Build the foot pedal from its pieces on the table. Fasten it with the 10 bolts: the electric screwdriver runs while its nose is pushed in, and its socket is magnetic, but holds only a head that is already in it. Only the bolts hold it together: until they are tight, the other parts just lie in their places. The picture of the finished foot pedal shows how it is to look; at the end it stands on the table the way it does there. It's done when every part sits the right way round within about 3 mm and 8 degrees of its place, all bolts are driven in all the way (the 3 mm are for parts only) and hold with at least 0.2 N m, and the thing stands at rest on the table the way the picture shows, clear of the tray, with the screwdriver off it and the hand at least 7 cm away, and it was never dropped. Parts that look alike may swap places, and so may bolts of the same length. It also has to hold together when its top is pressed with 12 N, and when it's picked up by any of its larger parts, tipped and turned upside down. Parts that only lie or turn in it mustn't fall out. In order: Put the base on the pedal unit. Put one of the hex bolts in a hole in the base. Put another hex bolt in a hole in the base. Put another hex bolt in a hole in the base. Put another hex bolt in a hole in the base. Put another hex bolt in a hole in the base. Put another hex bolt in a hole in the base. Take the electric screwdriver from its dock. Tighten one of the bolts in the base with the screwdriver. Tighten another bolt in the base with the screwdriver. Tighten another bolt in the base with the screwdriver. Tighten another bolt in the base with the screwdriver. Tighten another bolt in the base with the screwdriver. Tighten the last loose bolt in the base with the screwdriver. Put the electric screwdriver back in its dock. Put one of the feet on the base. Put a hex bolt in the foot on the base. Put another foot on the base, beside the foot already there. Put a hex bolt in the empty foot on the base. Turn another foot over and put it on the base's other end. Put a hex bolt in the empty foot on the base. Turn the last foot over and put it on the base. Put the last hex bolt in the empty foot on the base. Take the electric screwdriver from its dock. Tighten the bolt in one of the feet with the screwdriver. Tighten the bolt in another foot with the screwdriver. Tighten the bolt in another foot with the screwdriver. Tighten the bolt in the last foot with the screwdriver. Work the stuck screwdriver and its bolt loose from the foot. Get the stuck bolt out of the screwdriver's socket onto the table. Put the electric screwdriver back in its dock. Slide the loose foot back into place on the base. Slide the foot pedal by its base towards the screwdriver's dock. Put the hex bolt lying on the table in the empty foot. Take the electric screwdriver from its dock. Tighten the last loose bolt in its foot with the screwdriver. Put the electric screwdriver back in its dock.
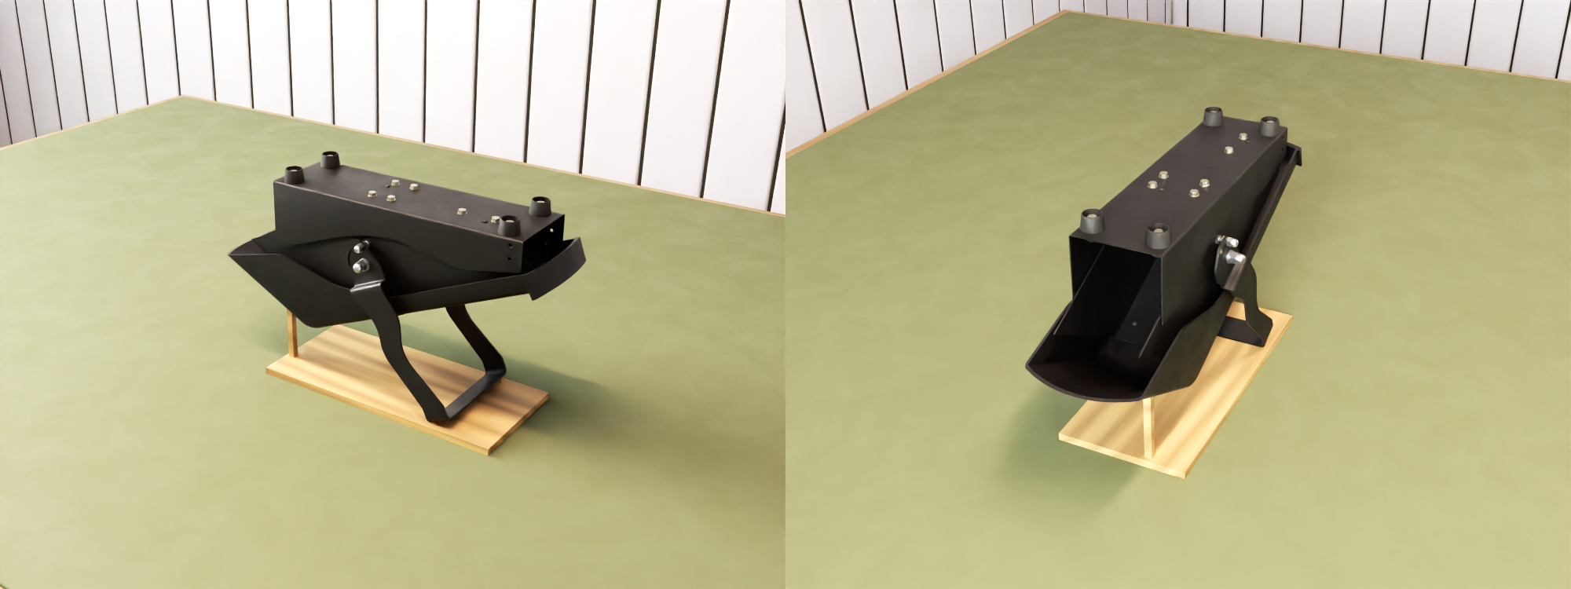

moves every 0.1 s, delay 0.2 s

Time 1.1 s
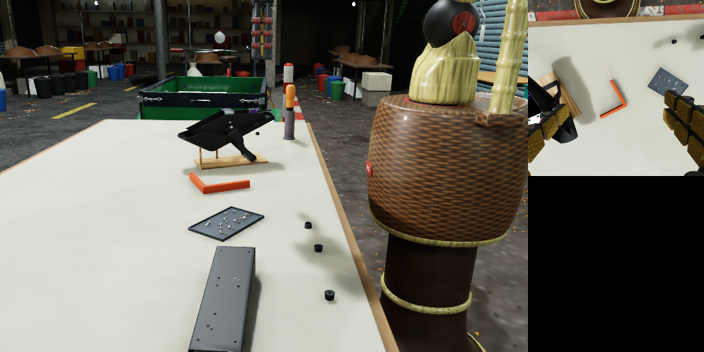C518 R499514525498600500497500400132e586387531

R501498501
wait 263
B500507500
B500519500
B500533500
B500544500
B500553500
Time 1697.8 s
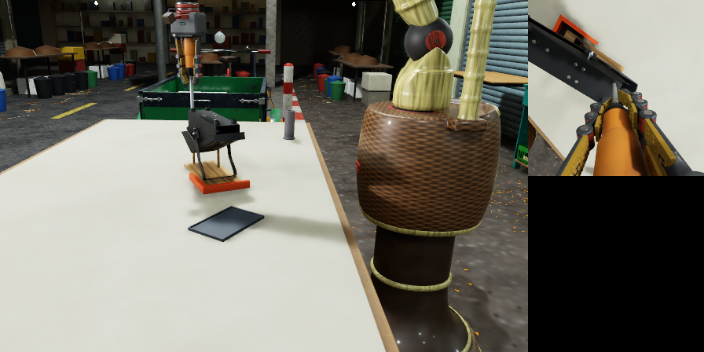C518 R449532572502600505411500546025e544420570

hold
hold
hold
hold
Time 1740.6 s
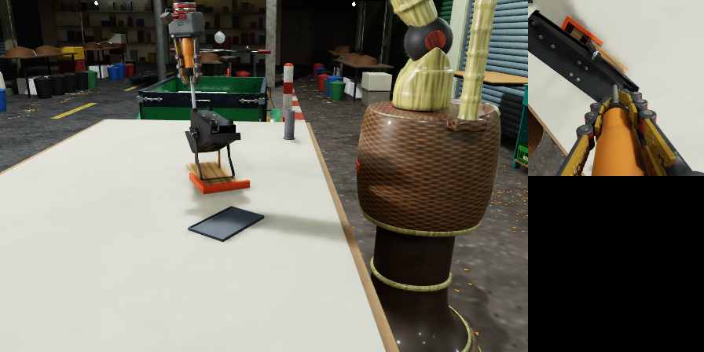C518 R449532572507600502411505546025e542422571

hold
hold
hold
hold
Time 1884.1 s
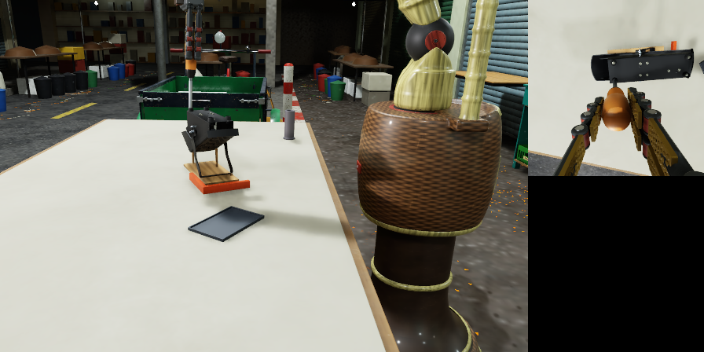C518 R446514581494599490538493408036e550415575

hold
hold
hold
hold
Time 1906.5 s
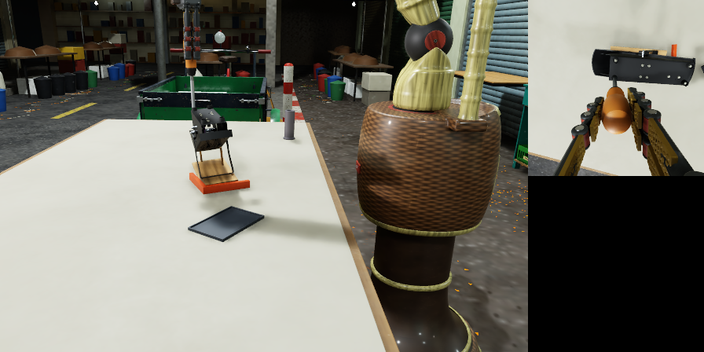C518 R446514578498600495537496407036e549416572

hold
hold
hold
hold
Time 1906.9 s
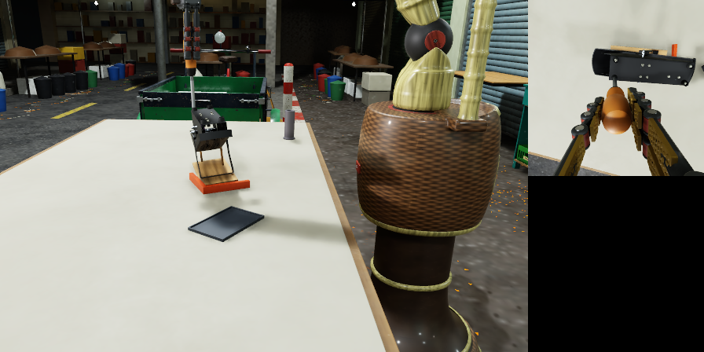C518 R446514578498600495538497407036e549416572

hold
hold
hold
hold
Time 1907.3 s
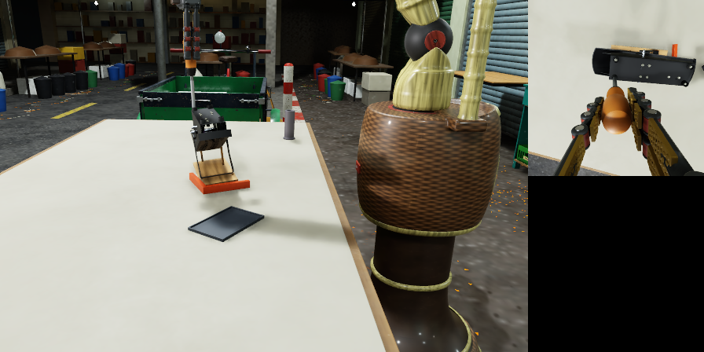C518 R446514578498600496538497407036e549416572

hold
hold
hold
hold
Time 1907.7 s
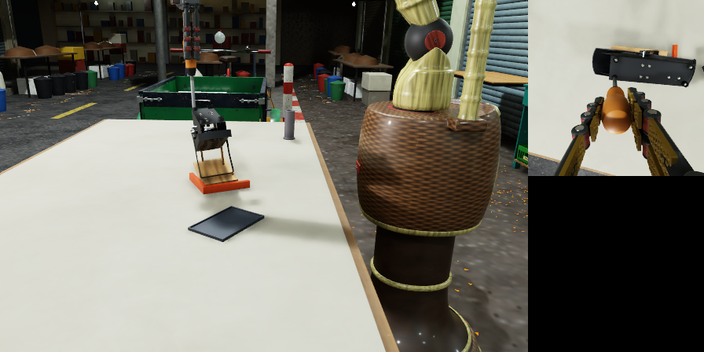C518 R446514578498600496538497407036e549416572

hold
hold
hold
hold
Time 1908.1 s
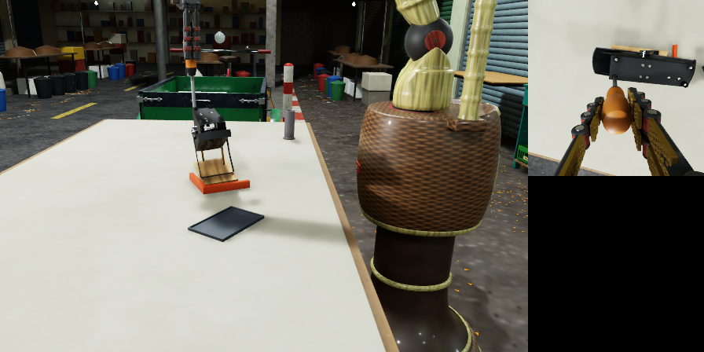C518 R446514578498600496538497407036e549416572

hold
hold
hold
hold
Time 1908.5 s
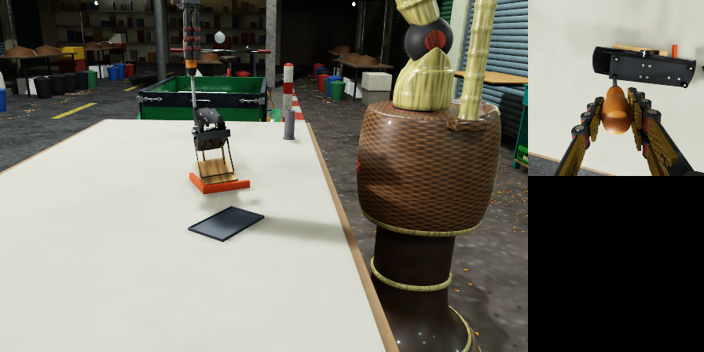C518 R446514578498600496538497407036e549416572

hold
hold
hold
hold
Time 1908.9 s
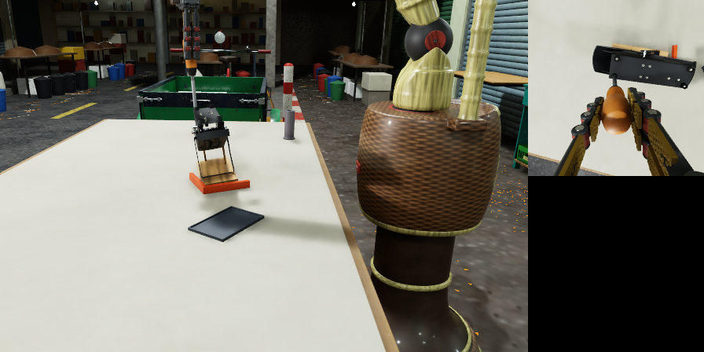C518 R446514578499600496538497407036e549416572

hold
hold
hold
hold
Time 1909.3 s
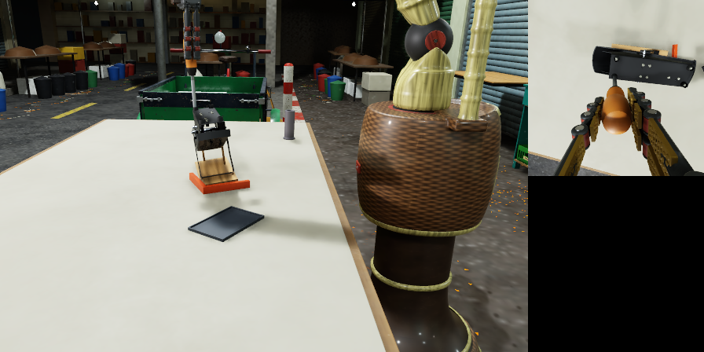C518 R446514578498600496538497407036e549416572

hold
hold
hold
hold
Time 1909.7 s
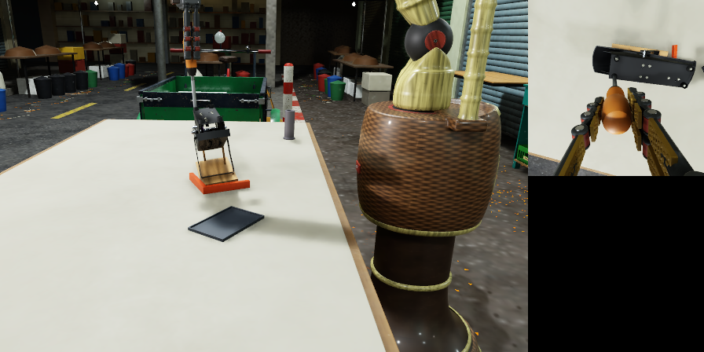C518 R446514578498600496538497407036e549416572

hold
hold
hold
hold
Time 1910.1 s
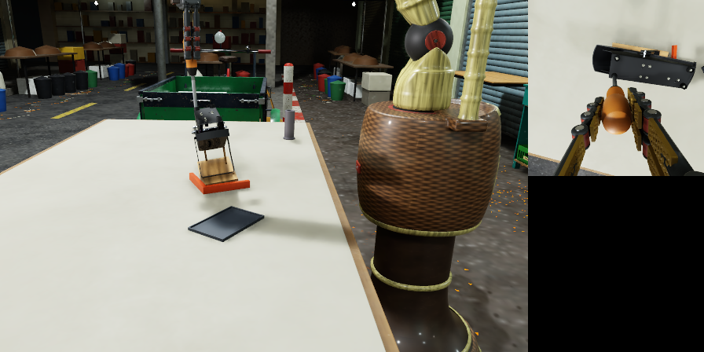C518 R446514578498600496538497407036e549416572

hold
hold
hold
hold
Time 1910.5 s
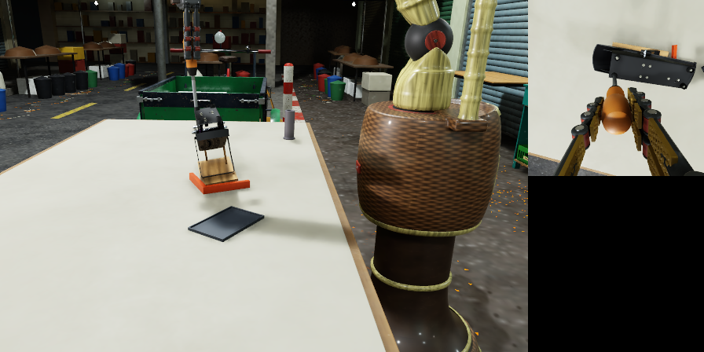C518 R446514578498600496538497407036e549416572

hold
hold
hold
hold
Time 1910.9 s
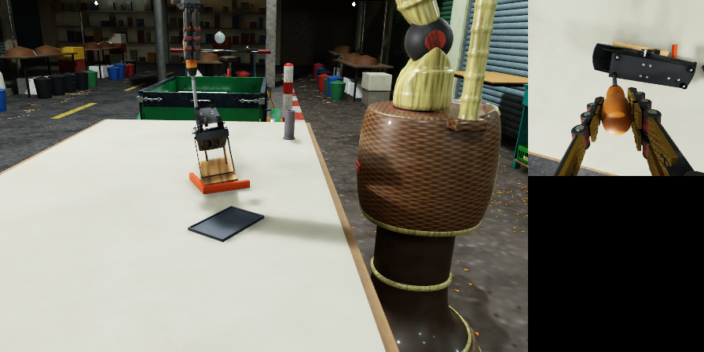C518 R446514578498600495538497407036e549416572

hold
hold
hold
R503497500
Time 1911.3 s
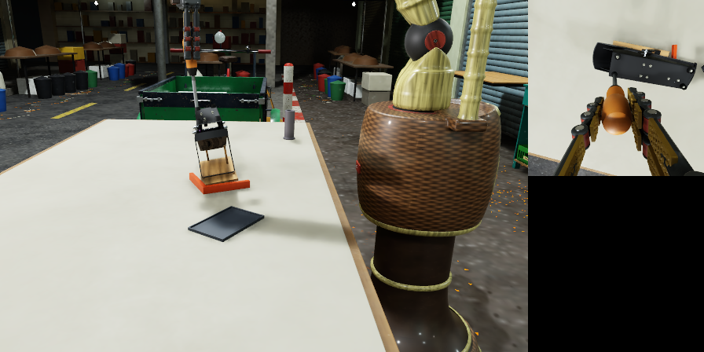C518 R446514578499600496537496407036e549416572

R506497500500501499500
R509498501500500501500
R511498502499500502500
R513499502499500502500
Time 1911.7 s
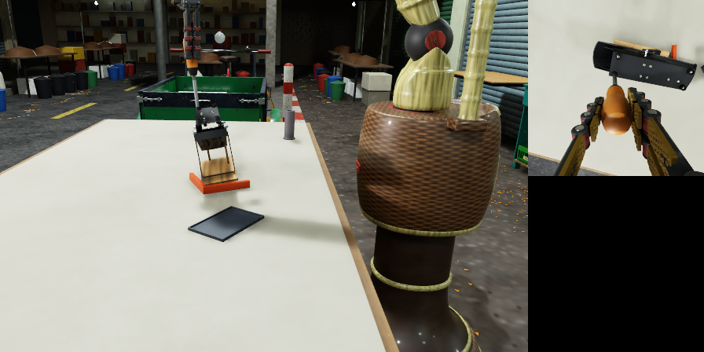C518 R447514578498600496537497407036e549416572

R513499501500500500500
R511500501500500500500
R510501501500500500500
R510501502500500501500
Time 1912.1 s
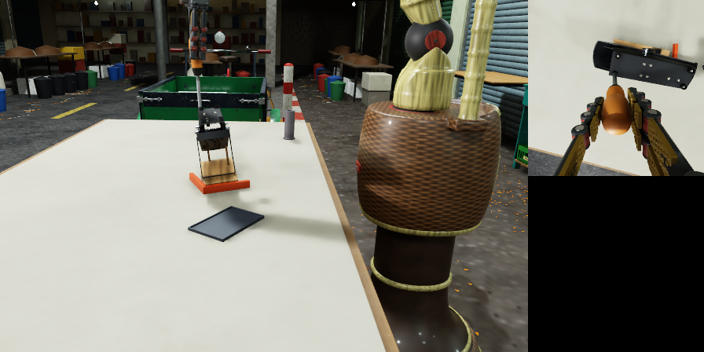C518 R451514579492600495537498407036e556412573

R508501500
R505501500500500499500
hold
hold
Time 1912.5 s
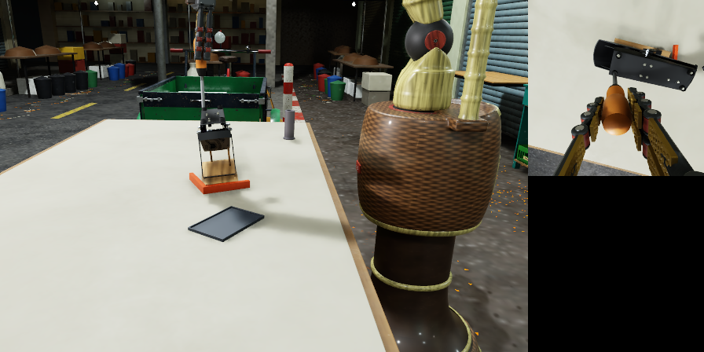C518 R454514580490599494537498407036e560410573

hold
hold
hold
hold
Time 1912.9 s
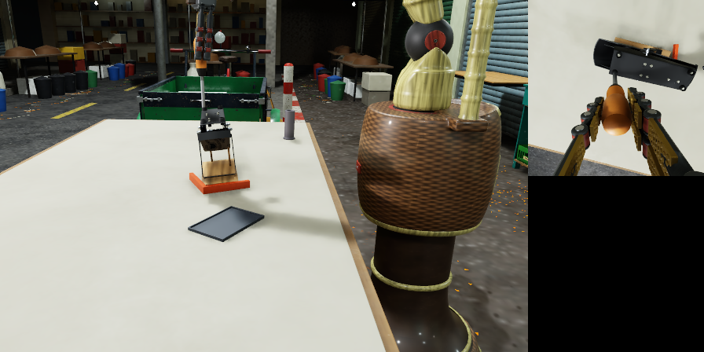C518 R453514580489599494537498407036e560409573

hold
hold
hold
hold
